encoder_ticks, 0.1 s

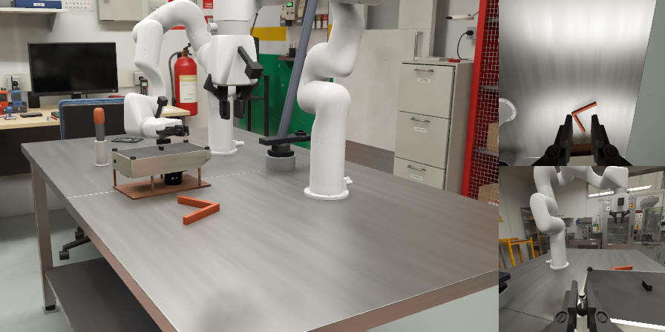R joints -16 24 18 144 75 90 -163, 332 -72 146, -26 96 7, 96 26 -3, 11. L joints 5 -15 -23 121 -6 73 -106, 441 481 291, 0 0 -100, 100 0 0, 25. Camera 983 1499 439, -48 -84 -23, -87 50 0
1869,2320,2250,3681,2902,3077,194,11,2101,1879,1782,3422,1976,2877,839,25

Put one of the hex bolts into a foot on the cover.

1869,2325,2248,3678,2900,3076,192,7,2101,1880,1782,3420,1976,2878,840,25
